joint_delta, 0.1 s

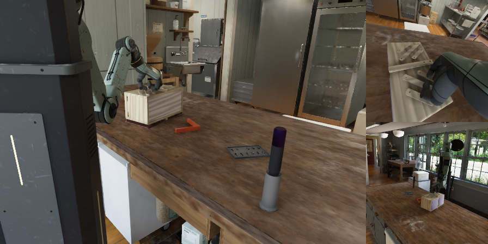R joints 12 20 117 -24 -106 60, 618 -178 170, 29 13 -95, 20 -98 -8, 8, tips 22 37 129, 23 76 131, 8 52 89, -13 48 80. Torso joints 582. Base. Camera -622 -312 425, 95 -3 -32, -3 -100 2

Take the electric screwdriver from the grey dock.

R505503524485480476501t500499500i500501500m500500500r500500500
